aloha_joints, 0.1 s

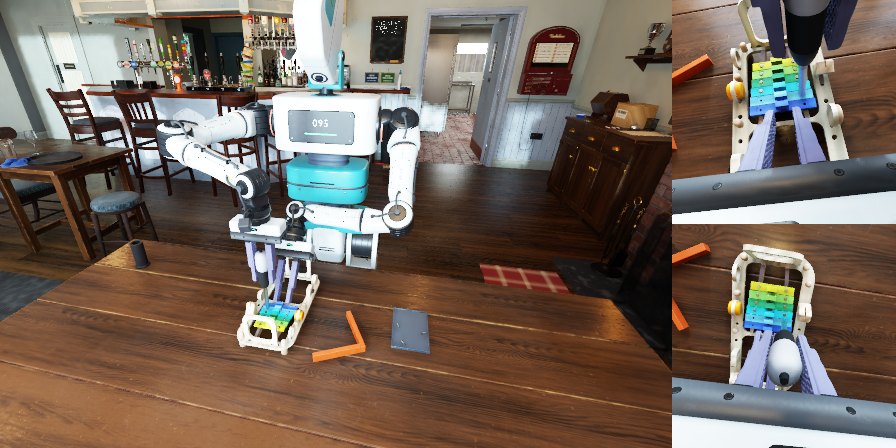R joints 88 24 -100 93 88 -79 70, 459 -79 143, -1 0 -100, -1 -100 0, 34. L joints 47 6 -95 100 6 -93 -85, 420 -48 44, 64 -1 -77, -1 -100 0, 25. Torso joints 408. Base. Camera 1101 245 644, -88 -18 -45, -20 98 1
[0.819, 0.103, -1.660, 1.750, 0.112, -1.631, -1.480, 0.19, 1.539, 0.417, -1.754, 1.627, 1.539, -1.380, 1.223, 0.27, 0.408, 0.000, 0.000, 0.000]

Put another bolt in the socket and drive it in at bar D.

[0.820, 0.103, -1.659, 1.749, 0.113, -1.630, -1.481, 0.19, 1.532, 0.417, -1.758, 1.624, 1.533, -1.373, 1.223, 0.19, 0.408, 0.000, 0.000, 0.000]
